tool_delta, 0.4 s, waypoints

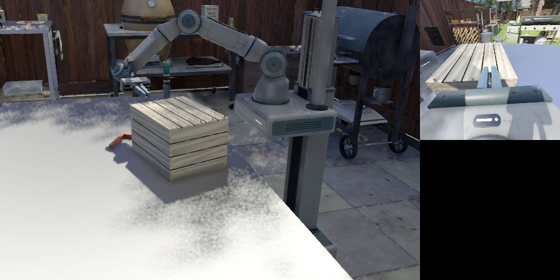R -238 444 1552, 54 16 -83, -83 -5 -55, 6. Base. Camera 662, 1 37 93, 100 -2 0

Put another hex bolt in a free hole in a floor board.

R496503502500500500494 B500500500
